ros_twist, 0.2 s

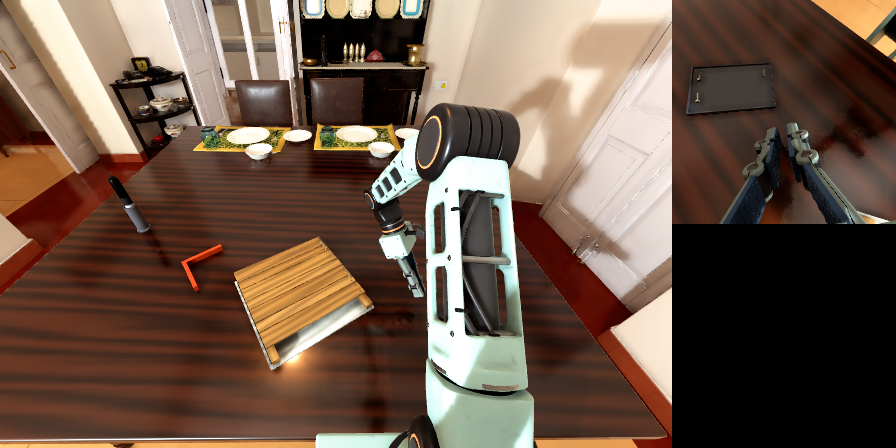R 435 -96 80, -44 -40 -80, -84 49 22, 10. Base. Camera 4 135 690, 75 -1 -66, -1 -100 0

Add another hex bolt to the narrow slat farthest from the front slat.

twist: {linear: {x: -0.068, y: -0.167, z: -0.027}, angular: {x: -1.04, y: 0.18, z: -0.27}}
gripper: {position: 0.010}
cmd_vel: {linear: {x: 0.000, y: 0.000}, angular: {z: 0.00}}
